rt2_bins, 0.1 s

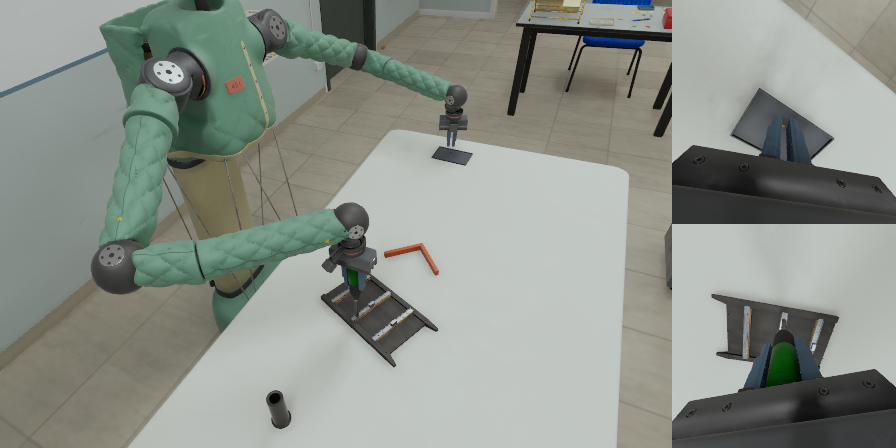R 702 -361 161, 0 1 -100, -100 0 0, 31. L 682 603 40, 0 0 -100, 95 32 0, 9. Camera 1070 -1028 1011, -40 65 -65, 88 46 -8

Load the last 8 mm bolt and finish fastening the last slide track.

0 128 126 129 131 127 128 255 126 127 128 128 128 155 233
